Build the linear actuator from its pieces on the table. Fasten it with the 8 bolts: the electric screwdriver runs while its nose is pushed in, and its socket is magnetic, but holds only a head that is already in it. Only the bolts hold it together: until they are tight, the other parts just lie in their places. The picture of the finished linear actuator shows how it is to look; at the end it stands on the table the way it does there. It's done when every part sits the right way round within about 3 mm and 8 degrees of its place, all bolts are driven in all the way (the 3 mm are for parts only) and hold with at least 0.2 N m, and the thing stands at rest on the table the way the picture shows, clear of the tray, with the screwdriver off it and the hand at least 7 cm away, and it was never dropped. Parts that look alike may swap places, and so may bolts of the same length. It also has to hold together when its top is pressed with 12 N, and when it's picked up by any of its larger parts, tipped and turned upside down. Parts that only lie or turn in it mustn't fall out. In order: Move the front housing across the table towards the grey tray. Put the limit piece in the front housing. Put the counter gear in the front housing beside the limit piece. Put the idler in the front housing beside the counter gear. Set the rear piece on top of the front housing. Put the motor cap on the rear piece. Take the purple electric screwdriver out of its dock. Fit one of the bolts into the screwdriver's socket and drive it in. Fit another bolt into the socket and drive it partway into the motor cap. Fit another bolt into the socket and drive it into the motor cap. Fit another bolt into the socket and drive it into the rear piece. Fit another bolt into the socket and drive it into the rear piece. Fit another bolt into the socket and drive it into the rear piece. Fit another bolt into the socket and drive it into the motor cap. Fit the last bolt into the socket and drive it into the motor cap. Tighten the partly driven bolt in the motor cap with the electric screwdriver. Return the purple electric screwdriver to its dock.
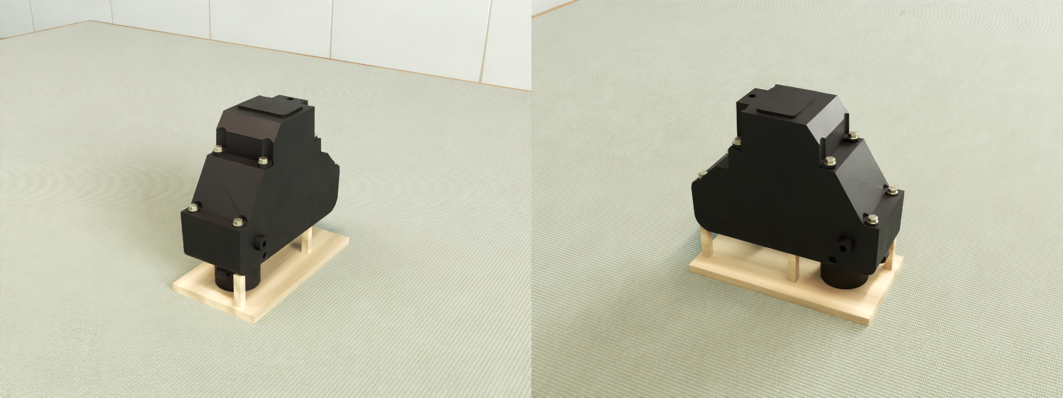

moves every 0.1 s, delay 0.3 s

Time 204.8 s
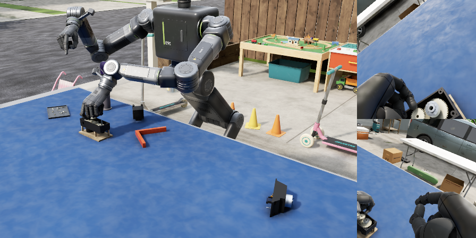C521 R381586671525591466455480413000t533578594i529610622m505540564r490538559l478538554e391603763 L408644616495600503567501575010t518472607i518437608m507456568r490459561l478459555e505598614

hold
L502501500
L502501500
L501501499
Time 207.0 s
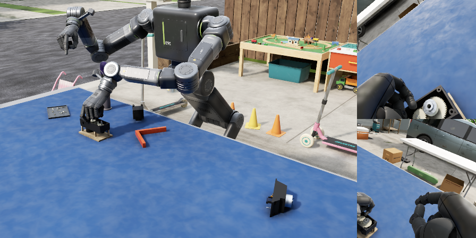C521 R381586671525591466455480413000t533578594i529610622m505540564r490538559l478538554e391603763 L408646616495600503567501575012t518473607i518436608m507456568r490459561l479459555e505598614

Lr500500502
L502498500t500501500m500500502l500500501
L502495500t500499499i500502499
L501489500t500497500i500503499m500500498r500500498l500500499
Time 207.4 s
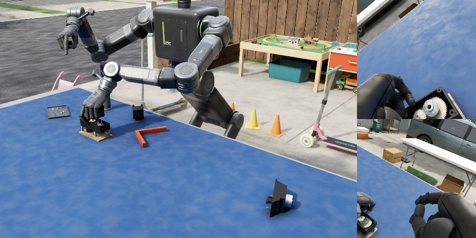C521 R381586671525591466455480413000t533578594i529610622m505540564r490538559l478538554e391603763 L408645616495600503567501575021t517479606i517429608m507456572r490460565l479461558e505598614

L501482500m500500497r500500497l500500497
L501480500t500498500m500500497r500500497
L501484499i500498501m500500502r500500502l500500502
L500489500
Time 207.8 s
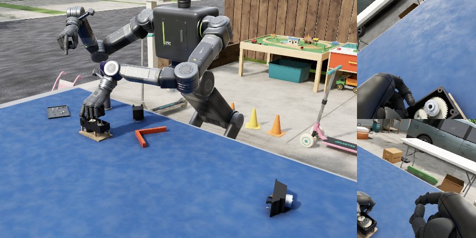C521 R381586671525591466455480413000t533578594i529610622m505540564r490538559l478538554e391603763 L409644616495600503567501575021t516479606i517430607m507456574r490460565l479461559e505598614

hold
hold
hold
L502499500
